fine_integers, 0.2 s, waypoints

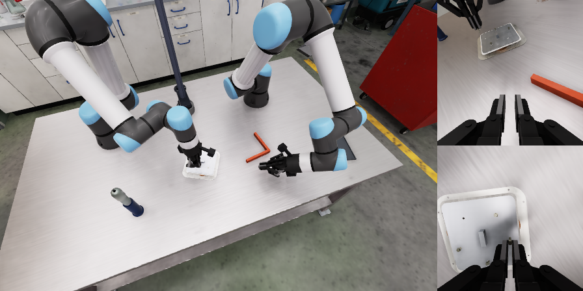R 418 -37 86, 7 8 -99, 82 -58 1, 5. L 527 232 75, -48 -72 -51, -70 66 -26, 12. Camera 871 -69 829, -56 16 -81, 33 94 -4
41779,-3713,8644,-27499,-14261,-1467,492,52686,23230,7503,7219,-20761,7582,1200

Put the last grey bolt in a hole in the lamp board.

40721,-5367,6945,-27544,-14278,-1398,14,52356,25497,7464,5875,-21951,8038,1201
